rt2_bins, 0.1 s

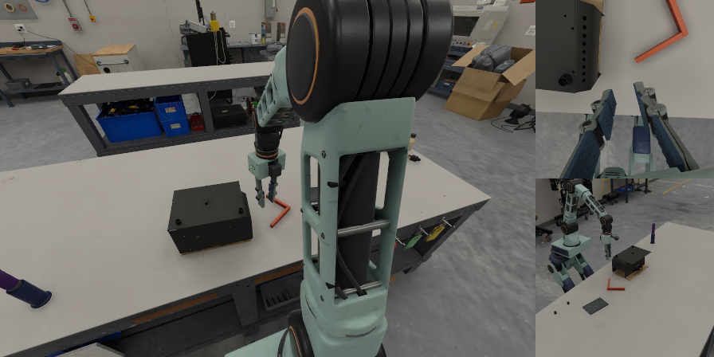R 450 -41 199, 0 1 -100, 29 -96 -1, 30. Base. Camera 0 108 691, 72 -25 -65, -32 -95 0

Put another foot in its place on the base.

0 125 109 123 127 129 126 200 128 128 128
